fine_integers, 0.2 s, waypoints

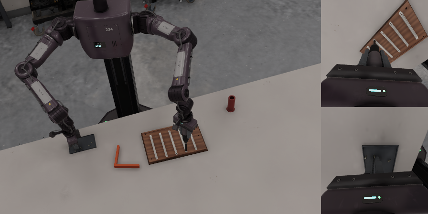R 507 -211 775, 0 2 -100, -95 -31 0, 6. L 588 384 927, 0 0 -100, -64 -77 0, 32. Base. Camera 1642 324 2324, -66 -3 -75, 3 100 -7
50675,-21070,77523,-25263,18392,246,559,58812,38430,92745,-29510,10752,-73,3158,0,0,0

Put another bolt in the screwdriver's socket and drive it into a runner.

50661,-21081,77452,-25290,18412,228,0,58846,38414,92642,-29511,10757,-106,0,3,3,2
